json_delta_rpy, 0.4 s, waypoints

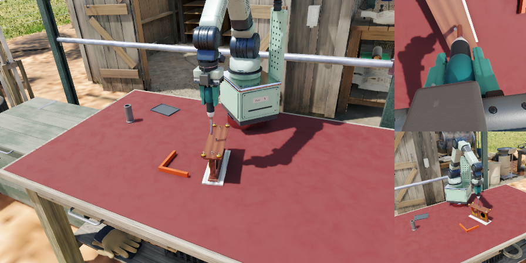R 291 307 298, 0 0 -100, 76 -65 0, 34. Camera 602 1271 760, -22 -84 -50, -95 29 -7

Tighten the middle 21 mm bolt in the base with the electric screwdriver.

{"arm": {"position": {"x": -12.7, "y": 5.4, "z": 1.1}, "rotation": {"roll": 0.1, "pitch": 0.3, "yaw": 0.9}, "grip": 0.26}}
